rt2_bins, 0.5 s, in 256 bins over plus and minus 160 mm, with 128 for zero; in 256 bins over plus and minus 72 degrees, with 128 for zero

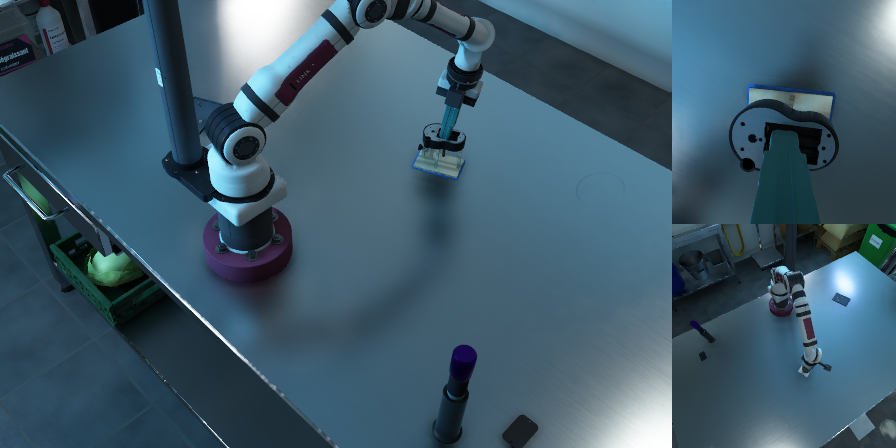R 461 -98 90, -5 11 -99, 39 -91 -12, 0. Camera -563 -808 1102, 48 49 -73, 72 -70 1

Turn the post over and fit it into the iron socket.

0 128 128 128 128 128 128 229
